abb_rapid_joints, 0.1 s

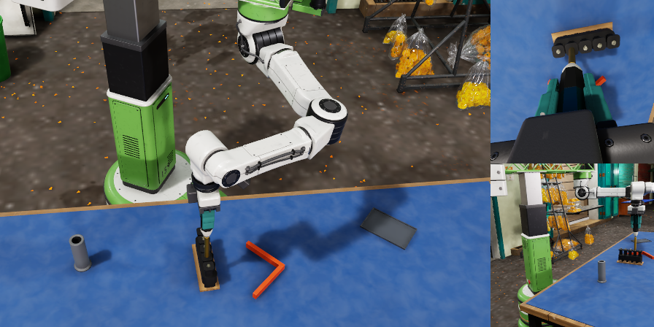R joints 39 87 84 86 -87 -96 22, 387 -517 241, 0 0 -100, -55 84 0, 30. Torso joints 408. Base. Camera 751 -1339 1275, -23 69 -68, 93 36 5
MoveAbsJ [39.1,87.0,83.8,85.8,-86.5,-95.9,22.2], vmax, fine, tool0;
g_MoveTo 29.6;
Set_torso [407.8];
Set_base [0.0,0.0,0.0];

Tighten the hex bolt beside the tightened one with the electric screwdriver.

MoveAbsJ [39.1,86.5,84.2,85.6,-86.2,-95.6,22.4], vmax, fine, tool0;
g_MoveTo 0.0;
Set_base [0.2,0.1,0.0];
